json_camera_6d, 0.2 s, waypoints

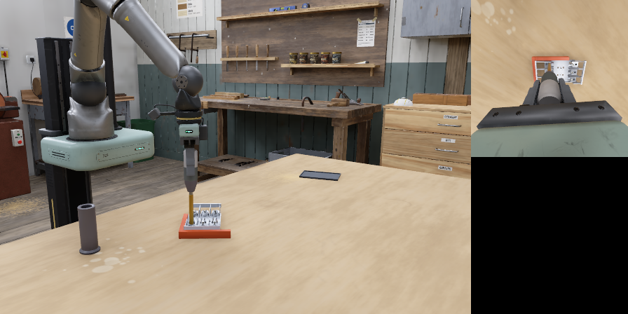R -116 31 1083, 1 98 21, -10 -21 97, 36. Base. Camera 430, 0 -98 -22
{"arm": {"position": [-0.116, 0.031, 1.083], "rotation": [-0.995, 0.032, -0.092, -0.097, -0.210, 0.973], "gripper": 0.036}, "base": [0.000, 0.000, 0.000]}

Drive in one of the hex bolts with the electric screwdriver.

{"arm": {"position": [-0.117, 0.038, 1.085], "rotation": [-0.995, 0.023, -0.094, -0.096, -0.215, 0.972], "gripper": 0.000}, "base": [0.000, 0.000, 0.000]}
